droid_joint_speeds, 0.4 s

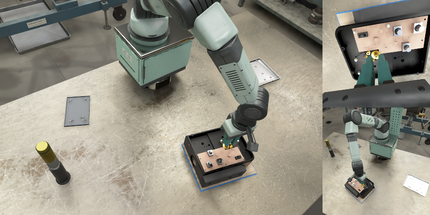R joints 23 56 35 100 136 -41 51, 492 -11 106, -3 2 -100, -27 -96 -1, 13. Camera 662 -489 829, -46 40 -80, 57 82 8

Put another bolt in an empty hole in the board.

[-0.03, 0.07, -0.04, -0.02, -0.05, 0.05, 0.01, 0.86]
